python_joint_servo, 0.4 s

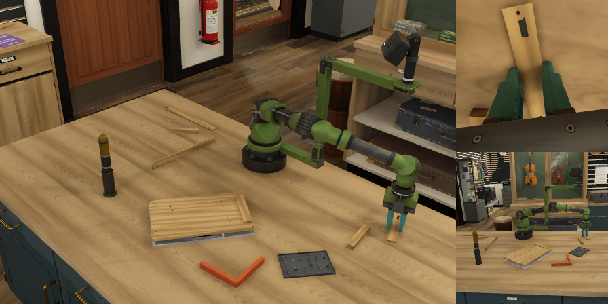R joints -62 73 62 62 -87 90 67, 11 559 13, 0 -1 -100, -37 93 -1, 26. Camera 1329 1145 1051, -61 -61 -50, -71 70 0
arm.servo_j([-1.084, 1.267, 1.081, 1.076, -1.520, 1.576, 1.171])
arm.gripper.move(0.026)

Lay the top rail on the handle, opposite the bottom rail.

arm.servo_j([-1.078, 1.242, 1.082, 1.079, -1.509, 1.595, 1.160])
arm.gripper.move(0.001)
